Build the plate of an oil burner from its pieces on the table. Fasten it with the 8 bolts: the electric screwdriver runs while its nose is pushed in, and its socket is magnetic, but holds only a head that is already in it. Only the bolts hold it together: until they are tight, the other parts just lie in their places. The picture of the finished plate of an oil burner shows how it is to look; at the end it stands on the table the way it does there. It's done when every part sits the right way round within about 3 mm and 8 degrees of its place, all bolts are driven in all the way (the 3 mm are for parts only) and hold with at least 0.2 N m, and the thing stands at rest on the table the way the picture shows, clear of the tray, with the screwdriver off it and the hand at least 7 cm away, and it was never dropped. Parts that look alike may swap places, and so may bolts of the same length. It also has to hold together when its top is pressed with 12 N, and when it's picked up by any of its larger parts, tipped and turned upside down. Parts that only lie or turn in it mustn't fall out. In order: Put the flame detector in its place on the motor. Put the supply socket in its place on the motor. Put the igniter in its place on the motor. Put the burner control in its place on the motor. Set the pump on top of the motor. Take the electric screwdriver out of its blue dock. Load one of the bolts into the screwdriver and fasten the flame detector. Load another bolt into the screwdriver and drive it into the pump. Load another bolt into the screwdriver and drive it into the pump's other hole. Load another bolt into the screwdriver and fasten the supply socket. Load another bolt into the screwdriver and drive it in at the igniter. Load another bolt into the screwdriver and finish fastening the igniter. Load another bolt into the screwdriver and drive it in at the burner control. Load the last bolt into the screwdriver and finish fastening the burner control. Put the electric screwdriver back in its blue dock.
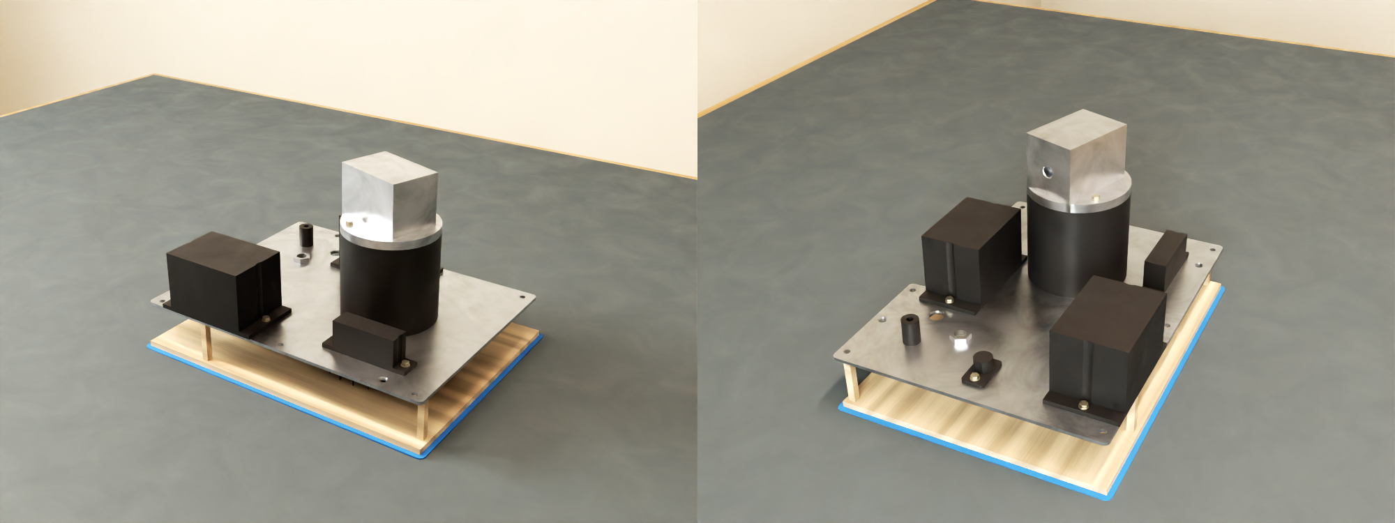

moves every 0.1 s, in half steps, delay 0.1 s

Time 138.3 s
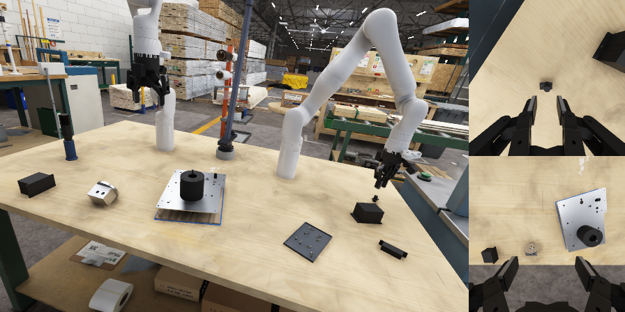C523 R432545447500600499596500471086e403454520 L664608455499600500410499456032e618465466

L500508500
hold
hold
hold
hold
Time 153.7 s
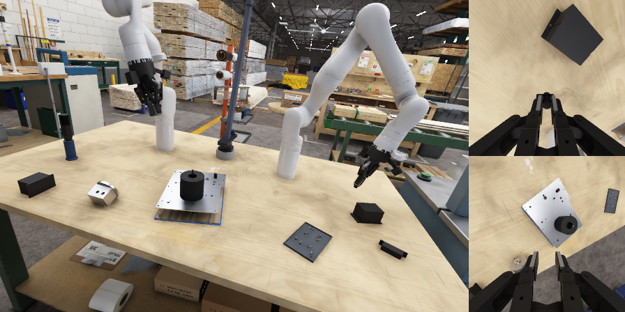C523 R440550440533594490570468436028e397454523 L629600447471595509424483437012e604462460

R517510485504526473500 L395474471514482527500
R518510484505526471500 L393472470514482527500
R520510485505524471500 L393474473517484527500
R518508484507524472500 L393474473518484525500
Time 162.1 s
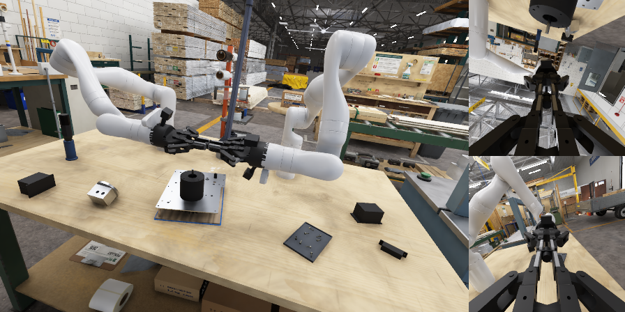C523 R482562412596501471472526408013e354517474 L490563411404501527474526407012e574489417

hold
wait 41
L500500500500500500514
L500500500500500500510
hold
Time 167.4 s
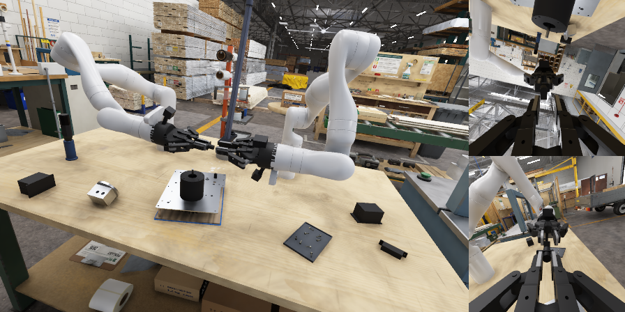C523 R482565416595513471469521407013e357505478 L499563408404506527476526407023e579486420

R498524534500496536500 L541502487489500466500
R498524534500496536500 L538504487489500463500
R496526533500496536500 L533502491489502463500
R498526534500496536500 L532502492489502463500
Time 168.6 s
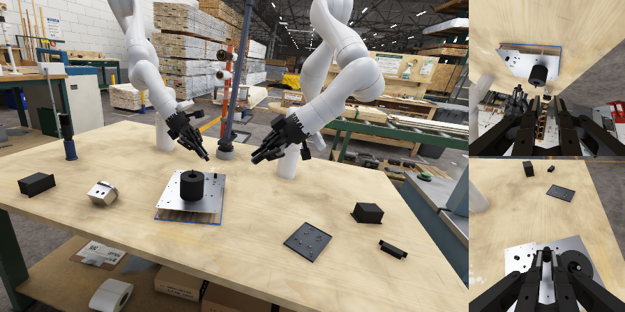C523 R480581438562576481474497404013e404462500 L523565401440579516493515401023e566460455

R496524533505492532500 L533504491490500461500
R496522533504490534500 L533502491490502461500
R496520533504490534500 L532502490489502463500
R496520533506490533500 L532502490487500462500
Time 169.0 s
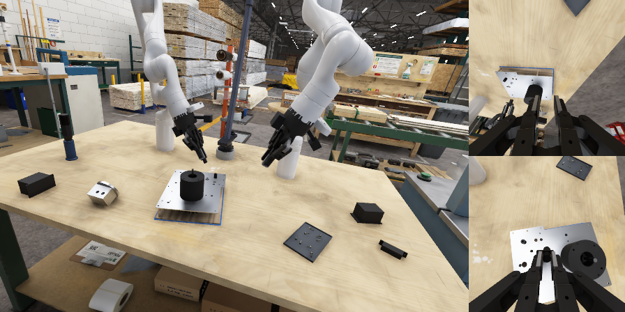C523 R478586445543589487481495402013e419458506 L531565399464593509496509400023e561457462

R496524533506490533500 L530502491489500463500
R497526536506490533500 L528500491491500467500
R497528536506488533500 L523502493493500471500
R495532535508488535500 L518502497493502477500
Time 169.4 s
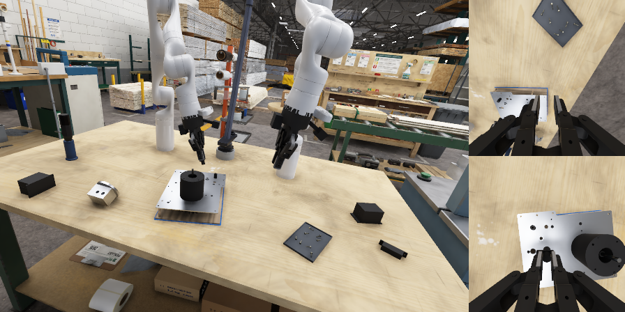C523 R477591452522597493490495401013e432459508 L537565396488599502498501400023e557456466

R496536530509490530500 L513502497495502483500
R497538523506492525500 L508502499499500489500
R498542519505494517500 L504502498499500494500
R500544513502496510500 L503502500500500497500
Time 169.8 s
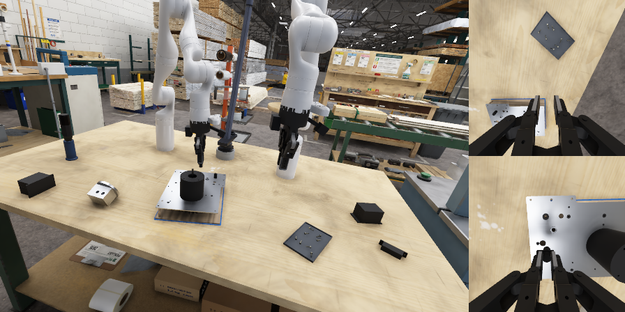C523 R476598458502600499497499400013e443462505 L540565396499600499498499400023e555457467

R499538507
R500526503502500501500
R501512498
hold
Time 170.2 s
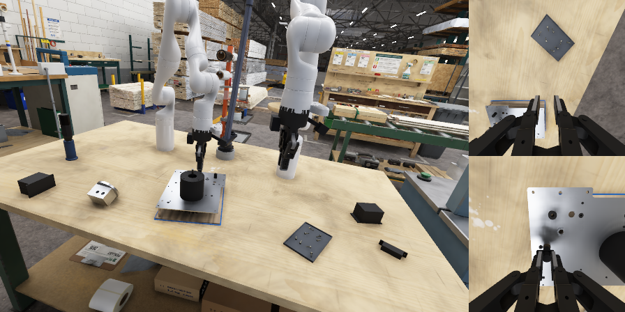C523 R476605459499600500498500400013e446465501 L540565396499600499498499400023e554457467

R500500500
hold
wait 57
R500502500
R500504500
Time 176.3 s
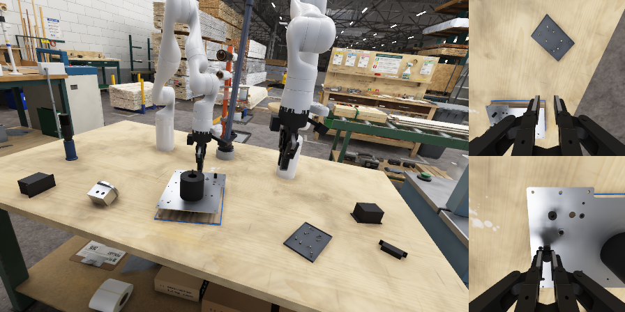C523 R476605459499600500498500400013e446465501 L540565396499600499498499400023e554457467

hold
R500504500
R500504500
R499506502
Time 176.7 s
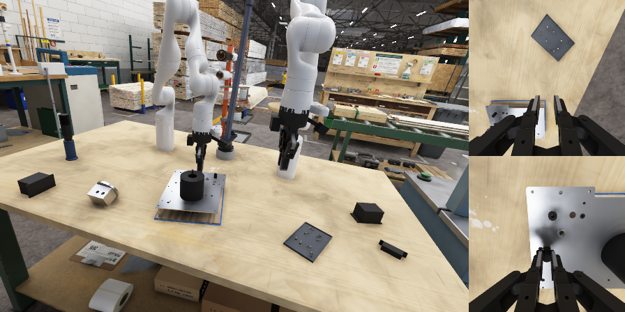C523 R476606459499600500498500400013e446466500 L540565396499600499498499400023e554457467

R500504500
R500504500
R500502503
R500502503
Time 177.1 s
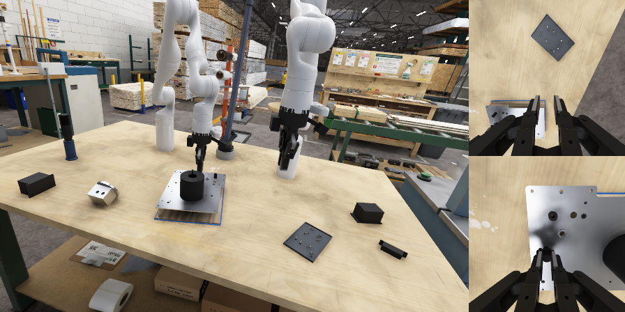C523 R476607459499600500498500400013e447466500 L540565396499600499498499400023e554457467

R500502503
R497502503
R496500502
R497500497
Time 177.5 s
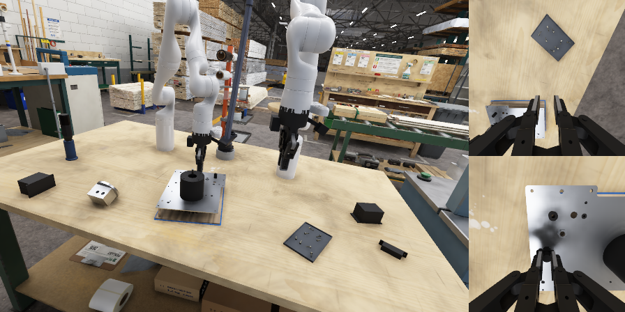C523 R476607459499600500498500400013e447466500 L540565396499600499498499400023e554457467

R498500496
R501500496
R504500498
R504500501
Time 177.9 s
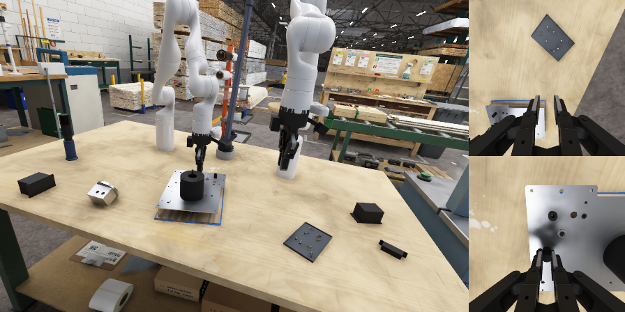C523 R476607459499600501498501400013e447466499 L540565396499600499498499400023e554457467

R502500501
R500500500
R500504500
R500508500
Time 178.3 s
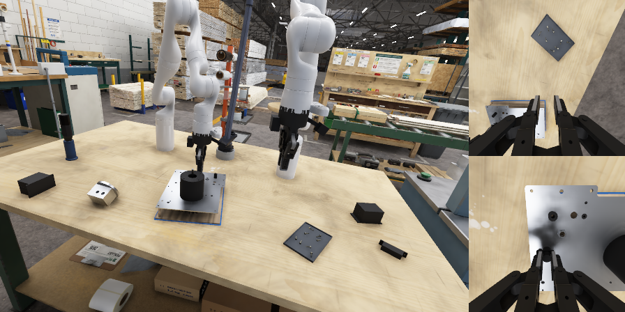C523 R476608459499600500498500400013e447466500 L540565396499600499498499400023e554457467

R500510500
R500510500
R500510500
R500510500e513504500
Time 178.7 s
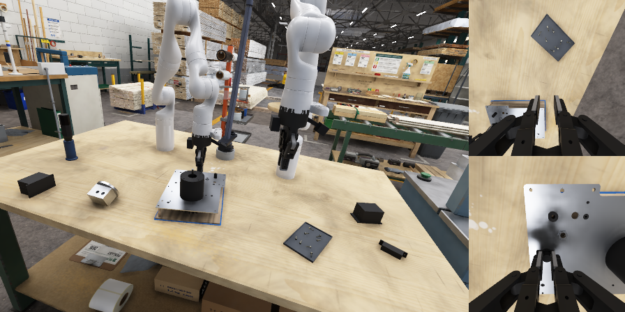C523 R476610459499600500498500400013e448467498 L540565396499600499498499400023e554457467

R500508500
R500506500
R500504500
hold
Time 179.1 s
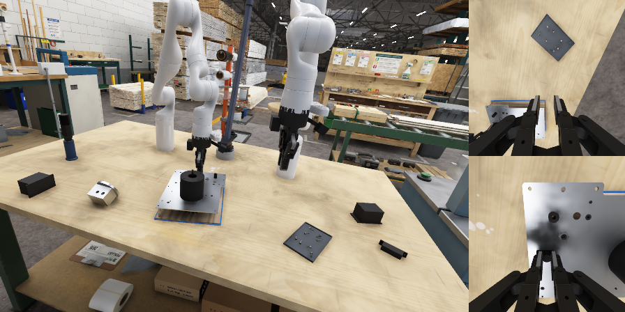C523 R476611459499600500498500400013e449467499 L540565396499600499498499400023e554457467

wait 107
R500504500500500500515
R500504500500500500510
hold
hold
L500500500500500500522
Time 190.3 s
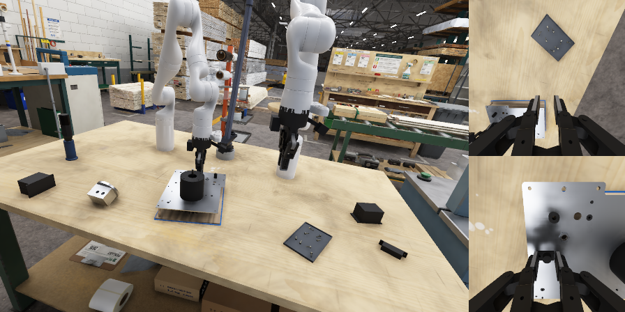C523 R476611459499600500498500400023e449468498 L540565396499600499498499400023e554457467

R500492500 L506502499500502500500
R500482500 L514506499500504500500
R493464499 L532512495500506500500
R480450502 L552520493500510500500
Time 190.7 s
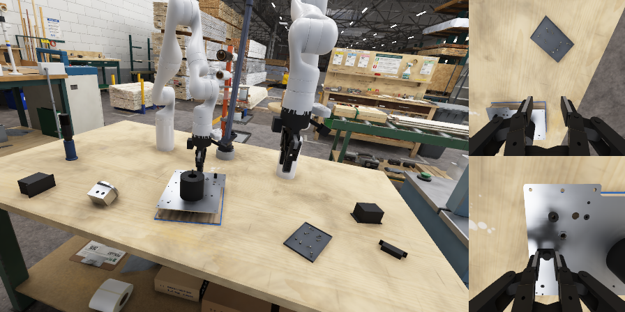C523 R476607459499600500498500400023e447466501 L543567395499600499495499400045e555457467

R461440504 L569526491500516500500
R438440509 L577530490500518500500
R420444510 L583532490500518500500
R412450511 L584534488499518502500
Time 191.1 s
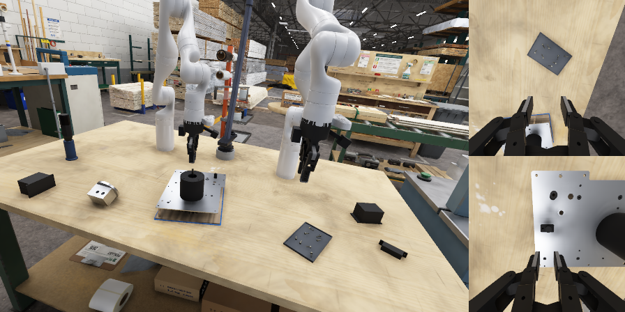C523 R463595461499600500498500400023e436458510 L560573393499600499482499402045e560457463

R409454511 L584534488500520500500
R407456510 L584534488498520499500
R407456510 L581534489498518499500
R407456510 L584532488498518499500
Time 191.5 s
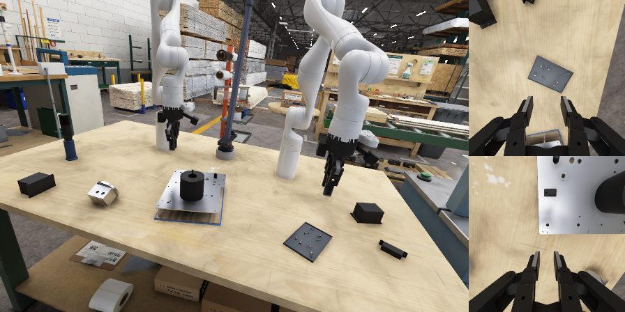C523 R443585463500600500498500400023e424453521 L578581390499600499468499405045e566459456

R410458510 L584534488500520500500
R410458510 L588534489500520500500
R414460511 L588536489500520500500
R420462507 L590536488497520500500
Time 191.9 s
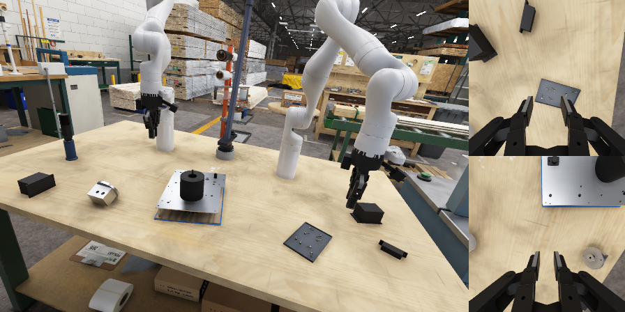C523 R424575465500600500498500400023e418451531 L597588388499600500454499411045e575463448

R434470506 L593538487497520500500
R447476506 L595538487498520499500
R463484504 L591540489500520500500
R476488501 L588542489500520500500
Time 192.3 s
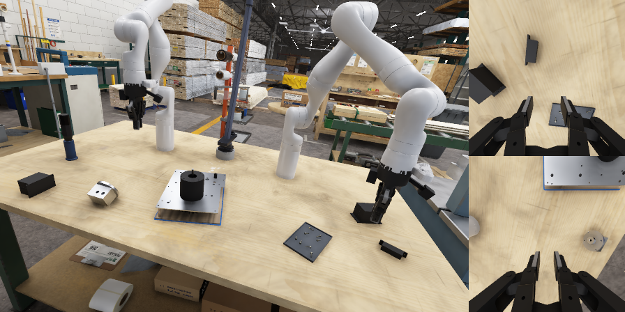C523 R412570467500600500498500400023e416450535 L617597385499600500440499420045e587469440

R486494501 L580544490500518500500
R494498501 L567542490498514499500
L549542493498510499500
L529542495499506502500
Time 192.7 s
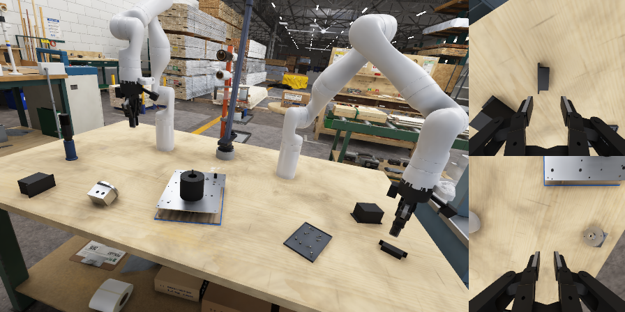C523 R410569467499600500498500400023e416450535 L632606383499600500432499427045e597476434

L513536497500504500500
L506524499
L498512499498500499500
hold
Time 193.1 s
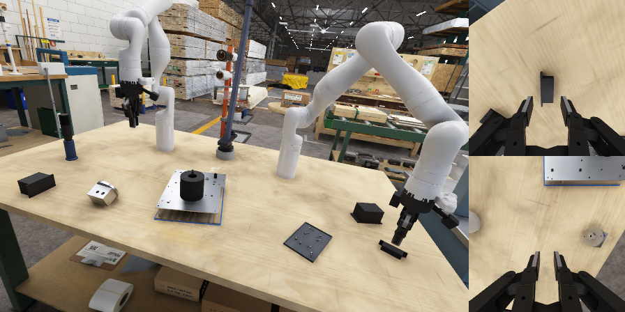C523 R410569467499600500498500400023e416450535 L634612383499600500430499428045e600479431

L500500500
hold
hold
L500500500
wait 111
L500504500
L500510500
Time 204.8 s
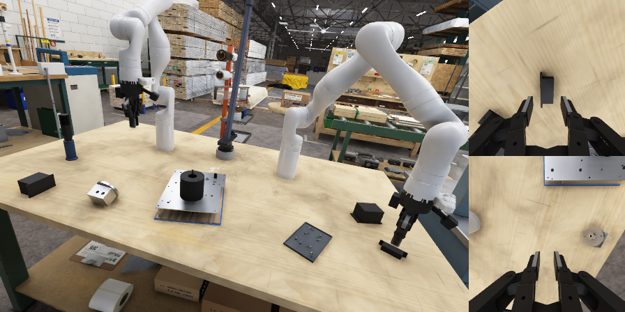C523 R410569467499600500498500400023e416450535 L634612383499600500430499428045e600479431

L499522502
L499532502
L499534502
L499530502
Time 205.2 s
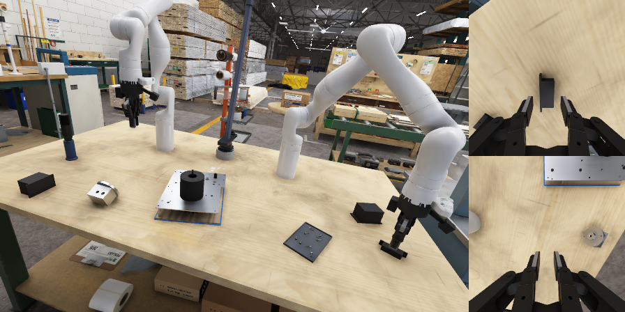C523 R410569467499600500498500400023e416450535 L634618383499600500431499428045e601482428

L500522500
L499516502
hold
L500502500
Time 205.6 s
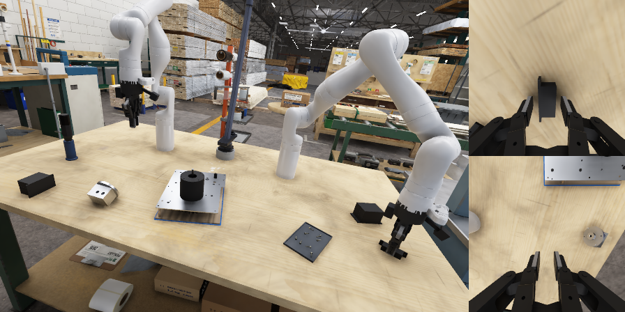C523 R410569467499600500498500400023e416450535 L634622383499600500431499428045e602483427

L500502500500500500460
L500500500500500500460
L500500500500500500460
L500500500500500500460
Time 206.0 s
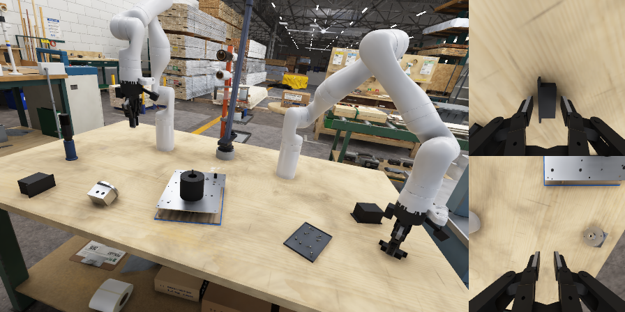C523 R410569467499600500498500400023e416450535 L633622383499600500430499428028e602484427

L500500500
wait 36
R500500500500500500540 L500498500
R501500498500502500540 L500490500
R505498497500508500540 L500478500
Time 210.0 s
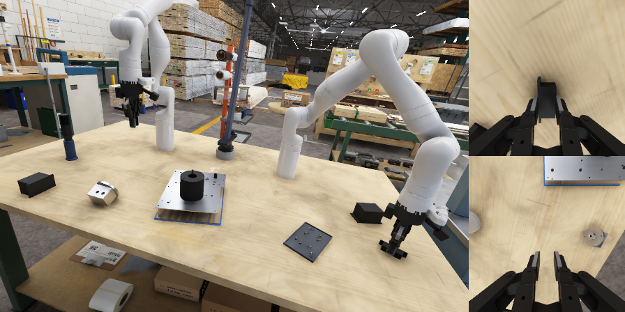C523 R410569467499600500498500400027e416450535 L633622383499600500431499428025e602483427

R512496492498516499532 L492460501500502503500
R519494489497524497500 L480448502501506506500
R523494485497530497500 L457446509502512510500
R525492482495534496500 L432452514505518517500
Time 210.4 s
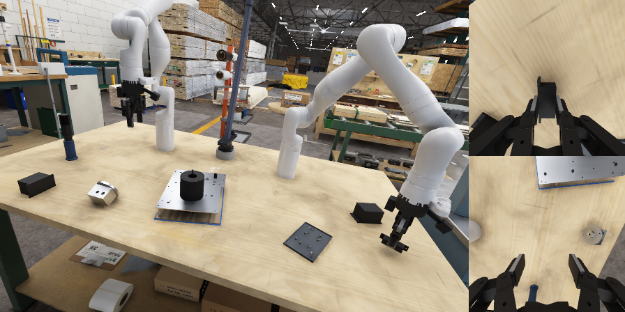C523 R413568465500600499484499401069e417450535 L630612384496600500428497430025e600477432

R527492483497536495500 L412458519504522524500
R525490482497536495500 L404462520504524527500
R526490480497536495500 L400466519503524528500
R528490481498536493500 L397466520500526528500
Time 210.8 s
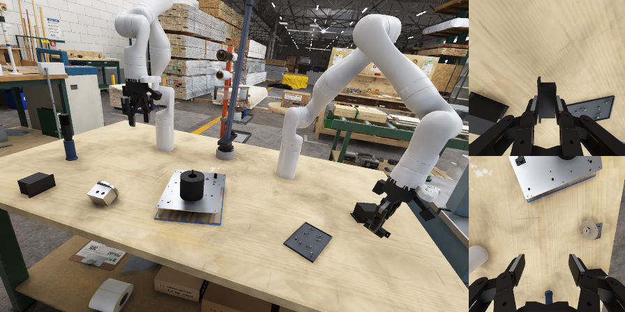C523 R419566461503600496458498409069e417450535 L611604387480598504419486443025e599473438

R527490483498536493500 L397466522499526530500
R527492483498536493500 L396466524498524532500
R528492481499536494500 L397466520496524530500
R526492480499536494500 L398466521496524530500
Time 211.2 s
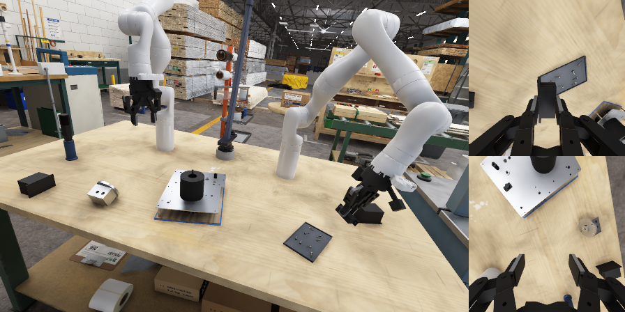C523 R425564457506600494434499425069e418450534 L589596392462592508414468459025e600470443

R528492481498536493500 L397466522496524530500
R528492481498536493500 L400464519493522531500
R528490481499536492500 L400464519490520531500
R528490481499536492500 L401464520490520531500
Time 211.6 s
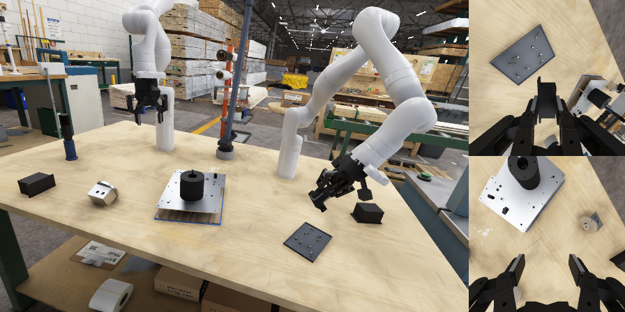C523 R430562453508599491416502446069e419450533 L566589396445582513418448476025e601469444

R525490482499536492500 L398464521490520531500
R528490481499536492500 L397466522489518532500
R528492481499536492500 L397466522488518531500
R528492481500536490500 L400464519486516533500
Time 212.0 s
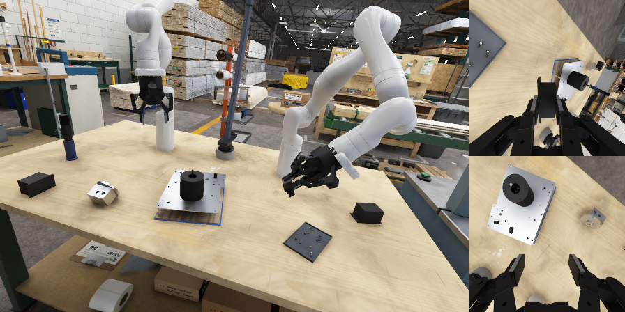C523 R436560449512599488405508471069e420451532 L544581401430569516429430493025e603469444

R525490482502536491500e512502494 L398464518486516533500
R527490483502536491500 L401466518486514533500
R528492481500534490500 L400466519485514531500
R526492480500534490500 L400464519485512531500
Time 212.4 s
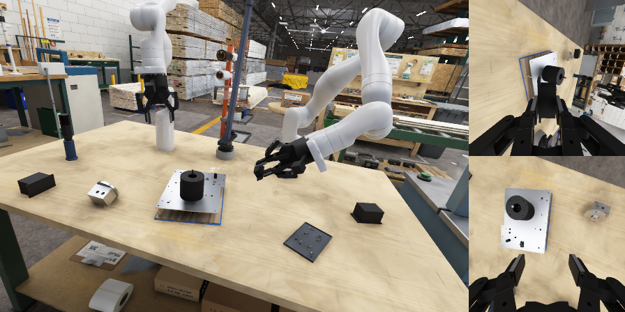C523 R442558445515598485401514498069e422451530 L521574405418553520447416509025e604472441

R526490480502536491500 L404466520485510531500
R528490481503536490500 L412470519485508529500
R528490481502534488500 L423476515487506526500
R528490481502534488500 L434480511488506521500
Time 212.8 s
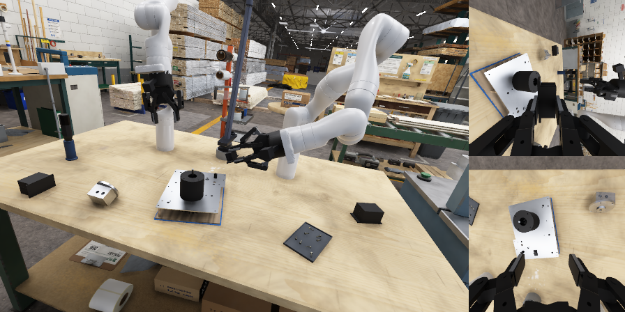C523 R448556441517597482406522525069e423451529 L501566409410537521467408523025e605478435

R527492483502536488500 L450484508491504518500
R527490483502536488500 L460486509492502514500
R528490481504534488500 L472492506495500509500
R526492480504534488500 L482496503498500506500
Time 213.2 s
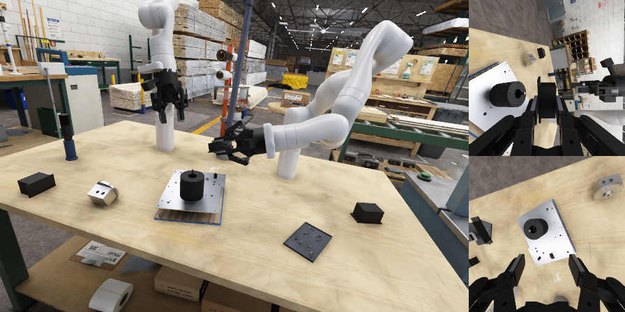C523 R454554437520596479418529549069e425452527 L491563411407528522479407530025e606482430

R525494482504534488500 L493498499
R526490480503534487500 L497498500
R526490480503534487500 L500500500
R529492483504534488500
